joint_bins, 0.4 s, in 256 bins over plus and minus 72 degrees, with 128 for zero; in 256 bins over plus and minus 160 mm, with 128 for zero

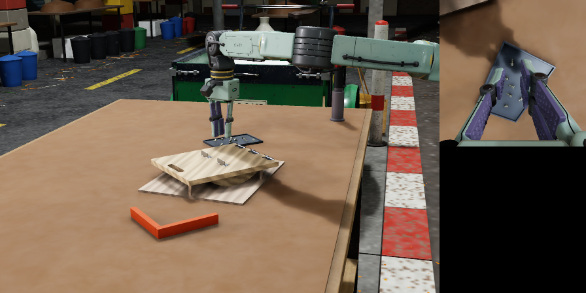R joints -28 99 97 73 80 86 -113, 839 -87 46, 0 0 -100, 93 -36 0, 22. Torso joints 602. Base. Camera 386 1511 483, 27 -92 -28, -96 -27 -2

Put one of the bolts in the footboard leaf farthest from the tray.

128 127 129 128 129 127 128 47 128 128 128 128
